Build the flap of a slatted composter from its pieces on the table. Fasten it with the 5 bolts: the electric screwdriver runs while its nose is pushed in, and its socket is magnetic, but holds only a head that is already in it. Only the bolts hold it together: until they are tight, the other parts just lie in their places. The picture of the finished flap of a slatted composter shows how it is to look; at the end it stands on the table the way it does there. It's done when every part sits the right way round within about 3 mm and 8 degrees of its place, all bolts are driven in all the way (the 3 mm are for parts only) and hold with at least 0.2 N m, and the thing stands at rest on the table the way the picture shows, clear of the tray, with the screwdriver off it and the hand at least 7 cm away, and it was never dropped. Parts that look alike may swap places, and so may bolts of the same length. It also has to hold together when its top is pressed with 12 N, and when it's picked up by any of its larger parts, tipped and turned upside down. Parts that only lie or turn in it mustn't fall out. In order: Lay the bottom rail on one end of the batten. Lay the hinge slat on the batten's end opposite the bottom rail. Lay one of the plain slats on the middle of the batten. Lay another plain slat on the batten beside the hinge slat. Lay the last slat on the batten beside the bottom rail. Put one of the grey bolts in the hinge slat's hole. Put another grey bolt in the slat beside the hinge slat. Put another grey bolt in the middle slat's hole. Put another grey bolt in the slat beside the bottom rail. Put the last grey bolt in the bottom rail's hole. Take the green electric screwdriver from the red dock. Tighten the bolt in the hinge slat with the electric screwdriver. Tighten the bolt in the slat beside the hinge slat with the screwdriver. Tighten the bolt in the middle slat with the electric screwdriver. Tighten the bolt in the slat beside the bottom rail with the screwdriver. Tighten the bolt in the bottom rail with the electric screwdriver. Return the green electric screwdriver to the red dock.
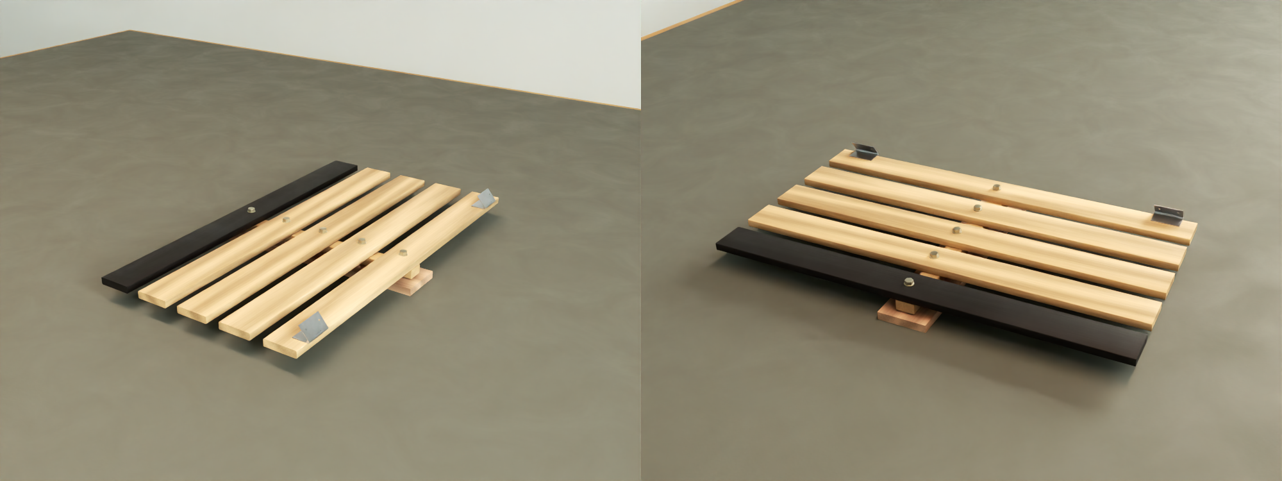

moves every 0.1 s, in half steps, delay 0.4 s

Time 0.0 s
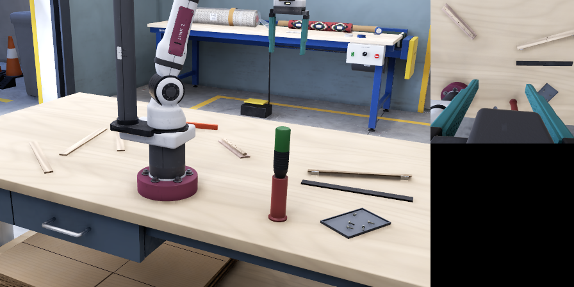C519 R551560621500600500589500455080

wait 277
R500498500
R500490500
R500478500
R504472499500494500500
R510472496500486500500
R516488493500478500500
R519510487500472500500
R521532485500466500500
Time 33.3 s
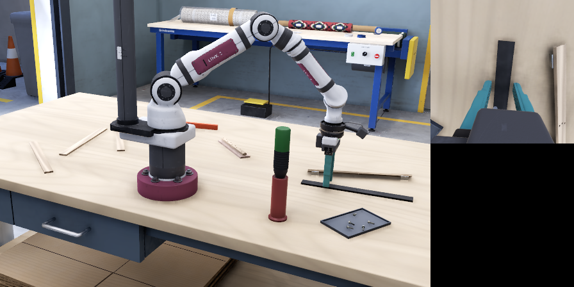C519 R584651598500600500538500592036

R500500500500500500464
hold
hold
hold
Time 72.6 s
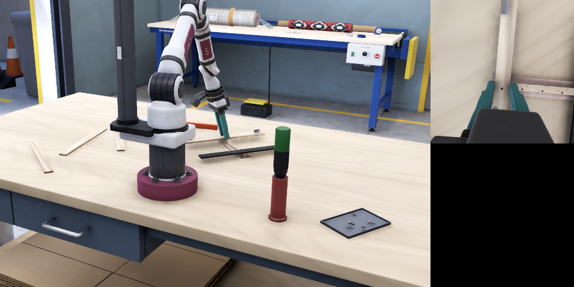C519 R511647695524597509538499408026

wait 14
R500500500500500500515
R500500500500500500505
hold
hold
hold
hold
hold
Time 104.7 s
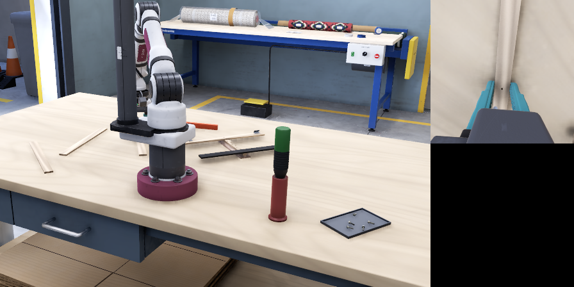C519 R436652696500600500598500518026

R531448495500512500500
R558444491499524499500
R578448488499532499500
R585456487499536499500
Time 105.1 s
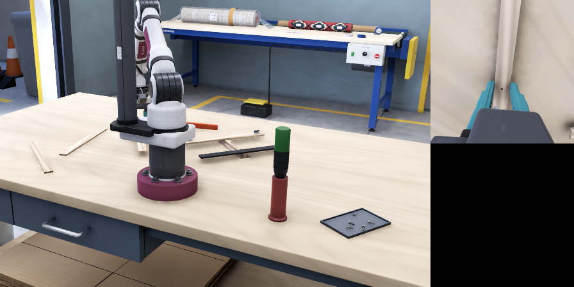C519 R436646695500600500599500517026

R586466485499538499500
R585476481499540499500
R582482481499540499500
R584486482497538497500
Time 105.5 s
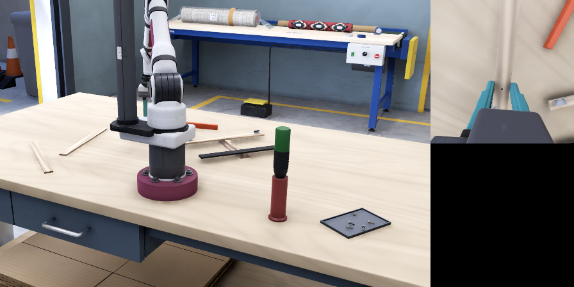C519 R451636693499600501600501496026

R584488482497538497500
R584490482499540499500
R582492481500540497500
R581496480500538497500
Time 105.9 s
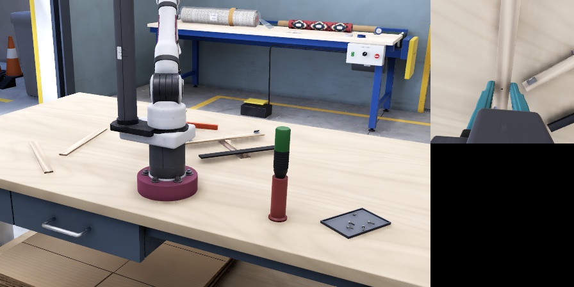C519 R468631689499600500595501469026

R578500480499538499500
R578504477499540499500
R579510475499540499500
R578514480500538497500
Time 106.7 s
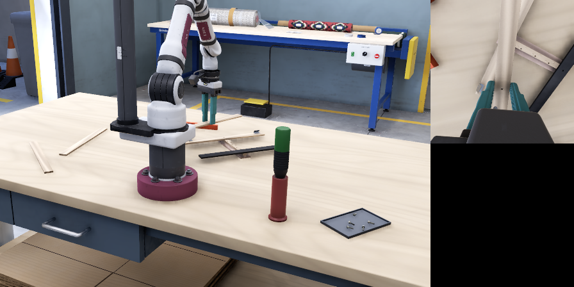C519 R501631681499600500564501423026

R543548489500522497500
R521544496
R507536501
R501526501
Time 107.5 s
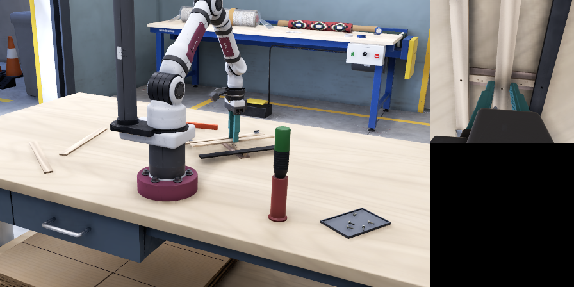C519 R518645677500600500539500408026

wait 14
R500504500
R500506500
R501506501
hold
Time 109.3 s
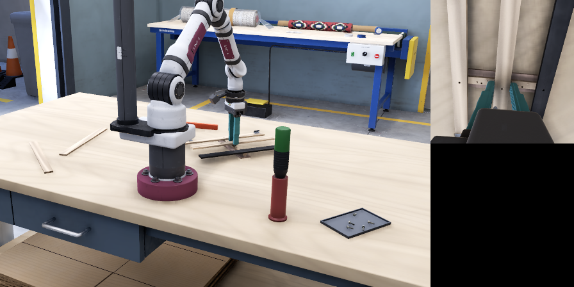C519 R518646677500600500539500408026

R500502500
R499502499
R500504500
R500504500
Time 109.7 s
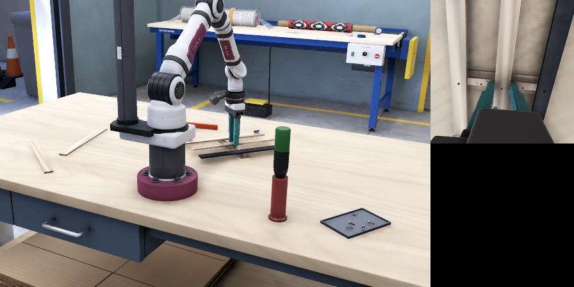C519 R518647677500600500539500408026

hold
hold
hold
hold
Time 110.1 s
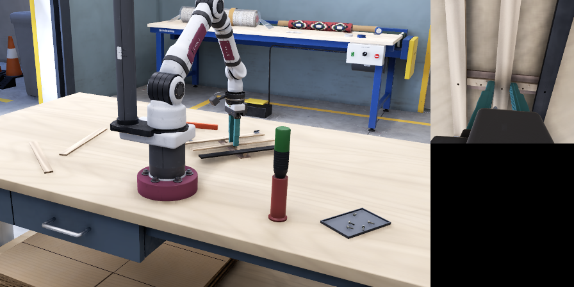C519 R518648677500600500539500408026

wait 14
R500500500500502500514
R499500499500502500505
hold
hold
hold
hold
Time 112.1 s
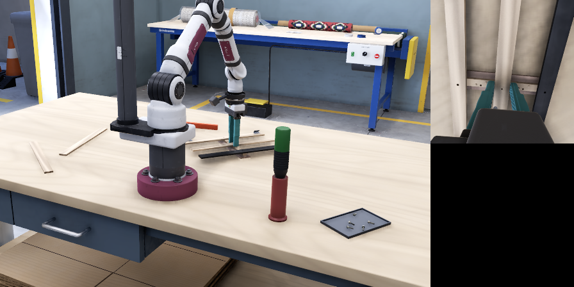C519 R518648677500600500538500407035

hold
hold
hold
hold
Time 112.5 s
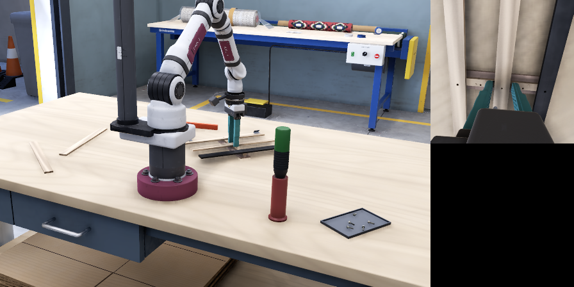C519 R518648677500600500538500407031

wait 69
R500494500
R499484501
R493472501500498500500
R477456503500494500500
R455448502499492501500
R429454502499488501500
R409462502499482501500
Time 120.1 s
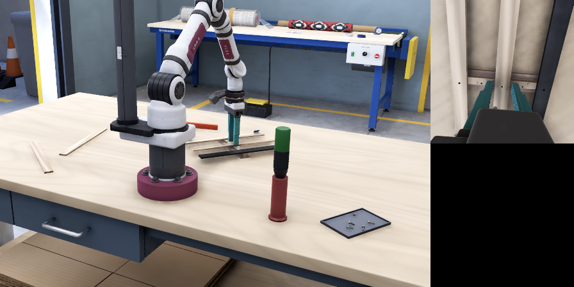C519 R518645677500600500538500408031

R395470499499480501500
R388476497499478501500
R384480499500478503500
R384484499500476503505
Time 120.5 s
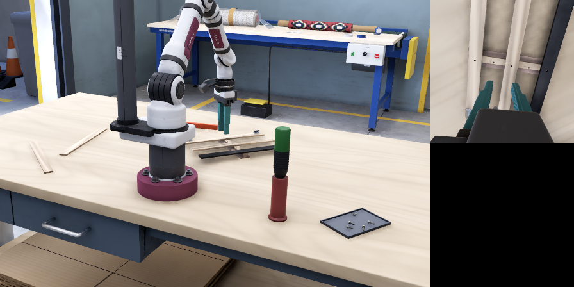C519 R504635678501600500546500411031

R385490497500476503500
R385494497500476503500
R384496496500476503500
R381498493499474504500
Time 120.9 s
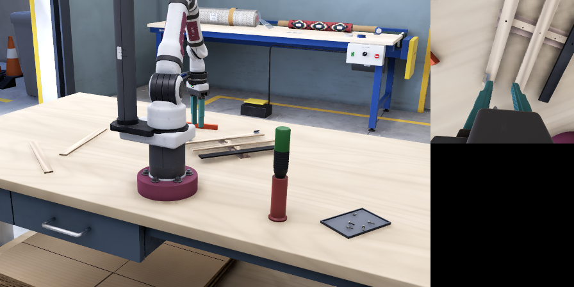C519 R481631678501600500560499420035

R383502492499474504500
R386504492499476504500
R387504493500478503500
R384504493500478503500
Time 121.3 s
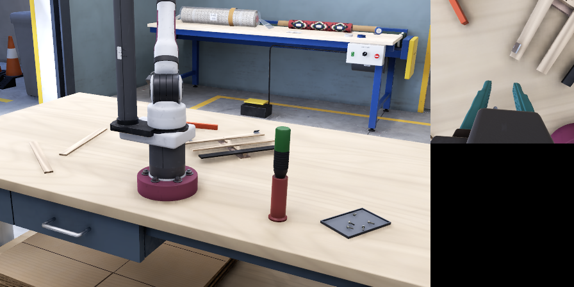C519 R458630677502600500573499432036

R381506490500476503500
R381510487499478504500
R384514482500480506500
R387518479501480504500
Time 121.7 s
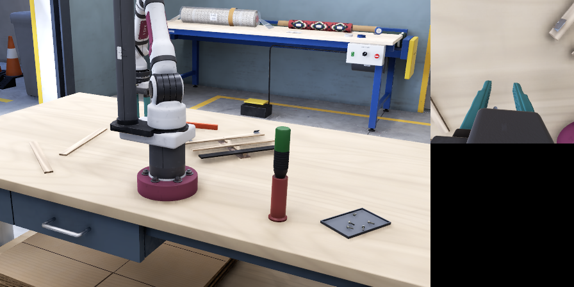C519 R434630676502600500583498445036

R387524479500480503500
R387530476500482503500
R390534473499482504500
R398538473499484504500
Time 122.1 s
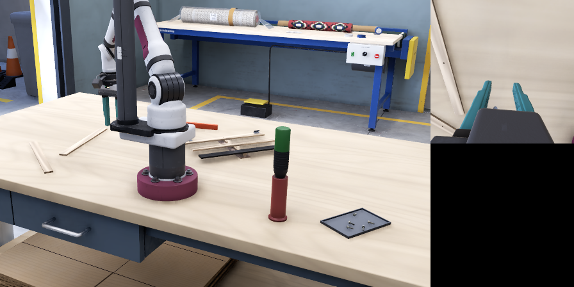C519 R411633673501600500591499458036

R417542475500488503500
R435542480501490504500
R461536488
R479526496500498503500
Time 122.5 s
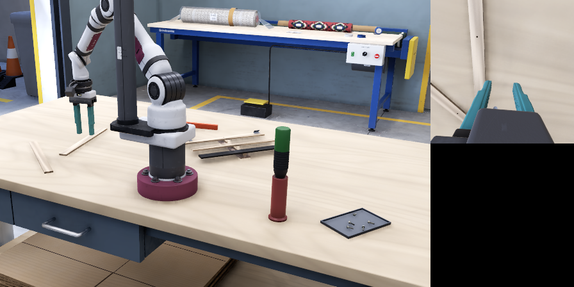C519 R389640668502600500595498470036

R493514499
hold
hold
hold
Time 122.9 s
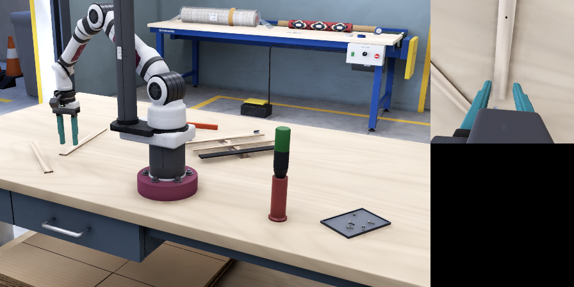C519 R379647665501600500597499474036

hold
hold
hold
hold
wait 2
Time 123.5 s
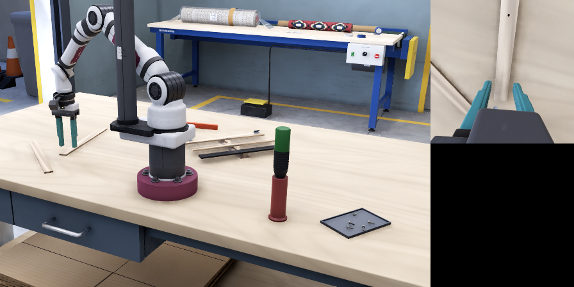C519 R379648665500600500597500474036

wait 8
R500504500
R499508499
R499512499
R499514499
R499516499
R500512500
R500508500
hold
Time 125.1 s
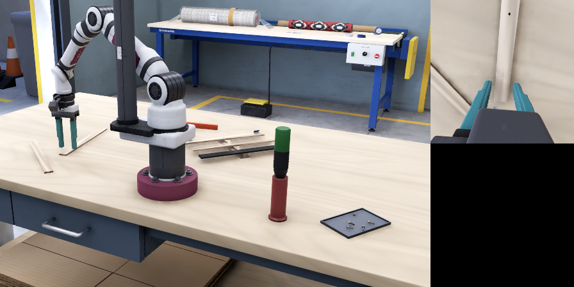C519 R379649665500600500597500474036

hold
R501500499500500500464
hold
R500500500
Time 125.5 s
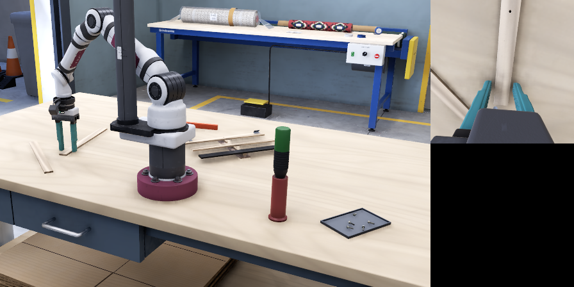C519 R379652665500600500597500474036

hold
hold
hold
hold
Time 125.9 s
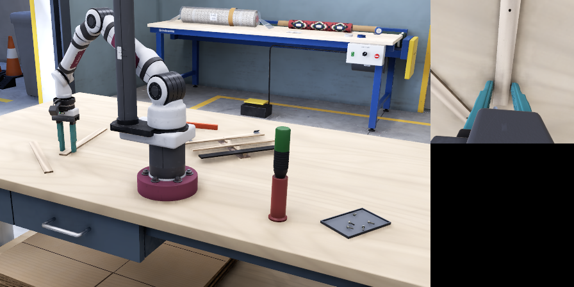C519 R379652665500600500597500474026

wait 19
R500496500
R500488500
R501476501
R508464503
R523456506500504500500
R548450512499510499500
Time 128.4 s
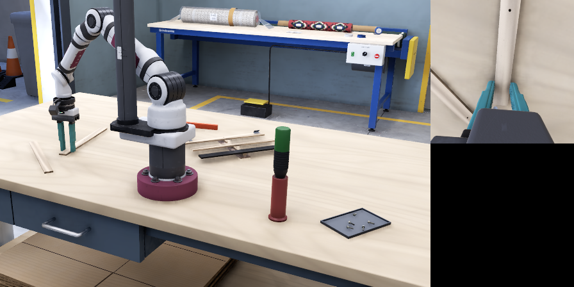C519 R379651665500600500597500474025

R572448519499514499500
R590450524499516499500
R600456522499518499500
R606464519499520499500
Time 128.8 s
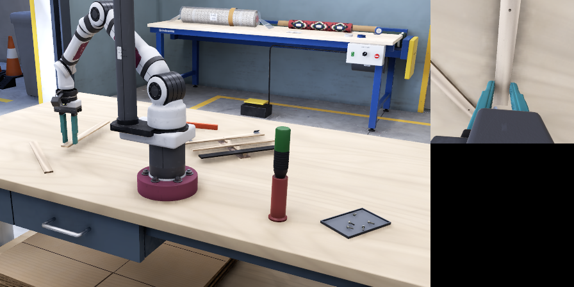C519 R384642666500600500596500471025

R606472517499522496500
R606478517499522496500
R606482514500524497500
R609482511499524499500
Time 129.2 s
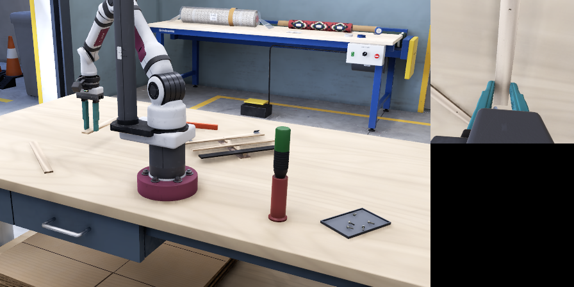C519 R404633670498600499591502459025

R610484507497526497500
R612488505497528497500
R612492503500528497500
R610492501500528497500
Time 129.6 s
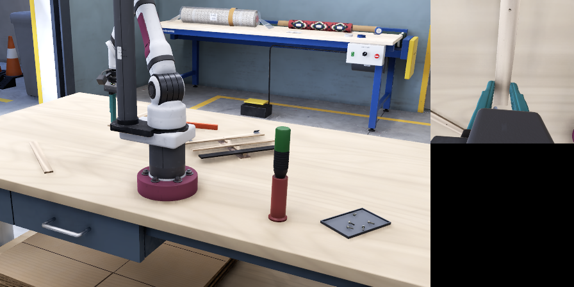C519 R426628673498600499583501444025

R607494501500530497500
R607500504497532497500
R609506505497530497500
R612514505499530499500
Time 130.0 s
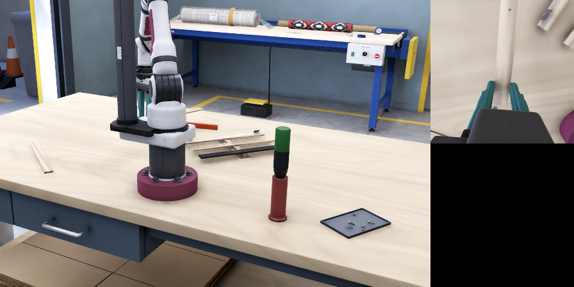C519 R449626673497600499570501429025

R609522505500530497500
R598536505500528497500
R579546504500522497500
R552550502500514497500
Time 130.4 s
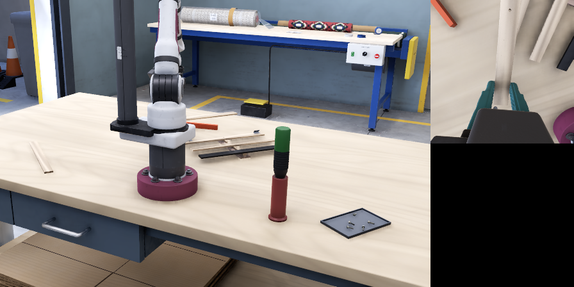C519 R474628674495600498551501414025

R525548500
R508544500
R501540499
R499532499501502499500
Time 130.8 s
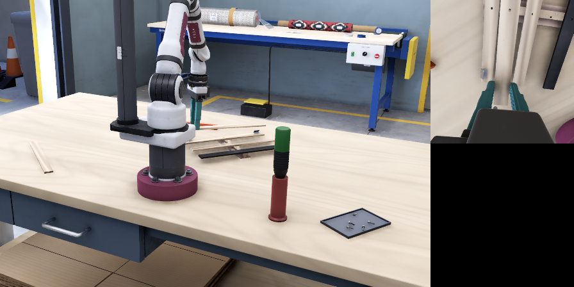C519 R487636674495600498539500408025

R499524499
R500512500
hold
hold
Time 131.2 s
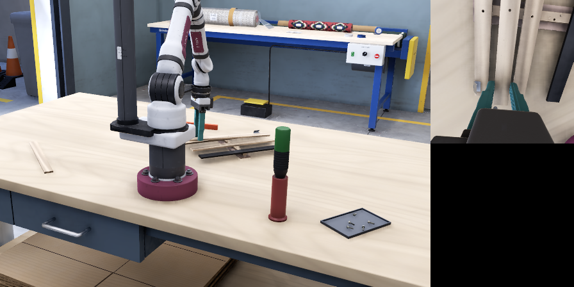C519 R488644674496600498538500407025

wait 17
R499502501
R499504501
hold
R501502501
R500502503
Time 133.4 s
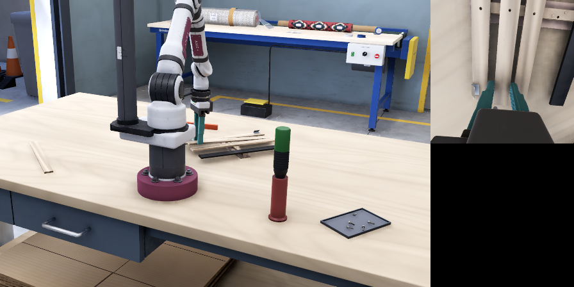C519 R488645674496600498538500407025

R499502501
R497502500
hold
hold
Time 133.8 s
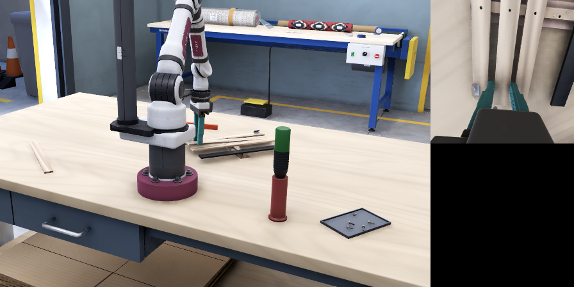C519 R488646675496600498538500407025

hold
hold
hold
hold
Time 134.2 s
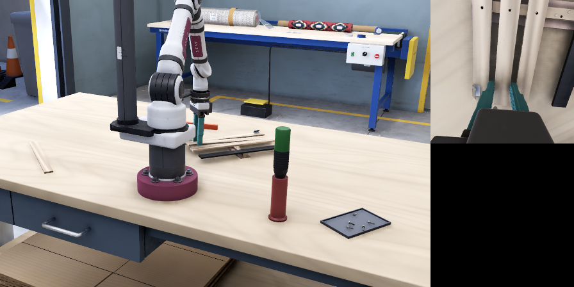C519 R487646675496600499538500407025

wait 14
R500502500499500501515
R500500500499500501505
R500498500
hold
hold
hold
hold
hold
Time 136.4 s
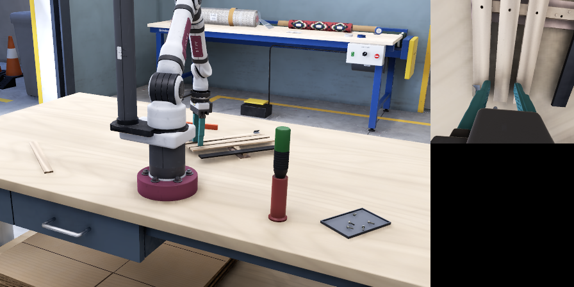C519 R487646675496600498538500407031

hold
hold
hold
hold
